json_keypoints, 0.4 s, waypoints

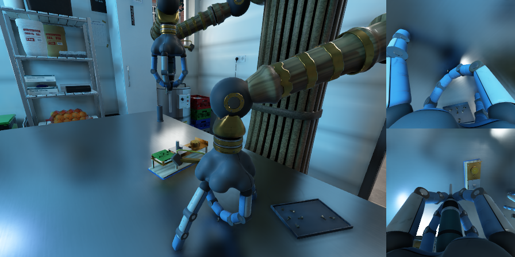R 579 -135 288, -1 -3 -100, 70 72 -3, 21, tips 0 -21 174, 21 -1 173, 1 20 175, -20 -1 174. L 683 289 10, 0 0 -100, 0 -100 0, 0, tips 0 8 162, 124 0 173, 0 -8 163, -122 0 174. Base. Camera 945 519 345, -57 -76 -32, -80 60 1
{"right": {"points": [579.9, -131.8, 407.5, 564.9, -150.0, 288.0, 593.3, -120.9, 287.0], "thumb": [0.0, -20.7, 174.5], "index": [20.6, -0.7, 173.3], "middle": [0.5, 19.6, 174.5], "ring": [-19.9, -1.0, 174.2]}, "left": {"points": [683.1, 289.1, 130.0, 682.9, 278.9, 10.0, 682.8, 298.9, 9.9], "thumb": [0.0, 7.6, 162.5], "index": [123.6, 0.1, 173.4], "middle": [0.0, -7.6, 162.5], "ring": [-122.1, 0.0, 174.1]}, "base": [0.0, 0.0, 0.000]}

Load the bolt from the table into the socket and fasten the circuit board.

{"right": {"points": [580.0, -131.9, 408.6, 570.2, -144.6, 288.9, 588.2, -126.2, 288.3], "thumb": [-1.0, 1.3, 159.5], "index": [-6.5, -1.6, 155.3], "middle": [2.5, -8.4, 155.5], "ring": [9.1, -4.8, 154.2]}, "left": {"points": [682.6, 289.1, 128.1, 682.4, 274.1, 8.1, 682.3, 303.7, 8.0], "thumb": [0.0, 14.9, 162.5], "index": [139.5, 0.1, 162.9], "middle": [0.0, -14.8, 162.7], "ring": [-140.7, 0.0, 161.3]}}
